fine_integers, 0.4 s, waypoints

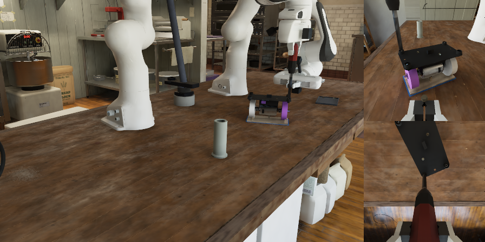R 505 14 279, 0 0 -100, 0 100 0, 27. L 440 183 119, 0 -99 -17, -100 0 0, 2. Camera 974 -1153 396, -62 72 -30, 76 65 0
50493,1447,27898,-69,-31375,35,2697,44042,18279,11858,13366,-13349,11262,196

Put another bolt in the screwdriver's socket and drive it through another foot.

50346,1274,27900,-22,-31477,-63,0,44047,18326,11837,13365,-13351,11263,391
